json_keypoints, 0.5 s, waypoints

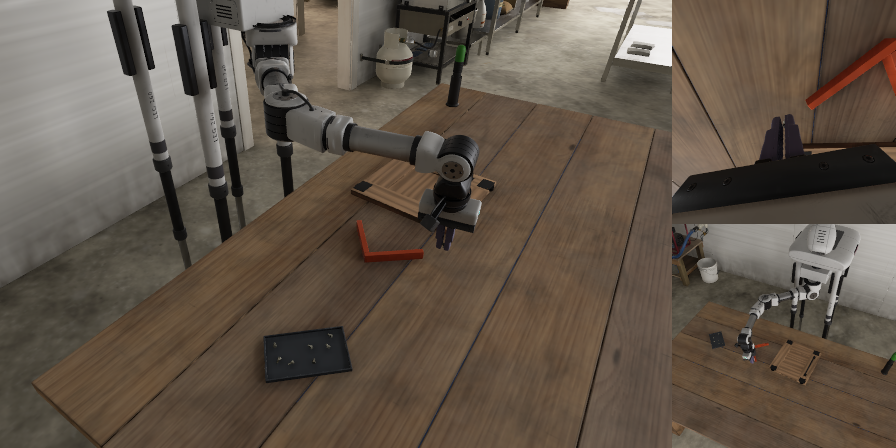R 849 -187 64, -3 17 -99, -98 -18 0, 5. Base. Camera 1079 -931 672, -45 66 -60, 83 56 0
{"arm": {"points": [853.0, -207.3, 182.2, 861.4, -184.8, 63.9, 836.5, -189.4, 64.0]}, "base": [0.0, 0.0, 0.000]}

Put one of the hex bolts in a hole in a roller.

{"arm": {"points": [853.0, -207.8, 182.0, 861.0, -185.3, 63.8, 836.8, -189.7, 63.9]}, "base": [-20.2, 64.8, 0.002]}
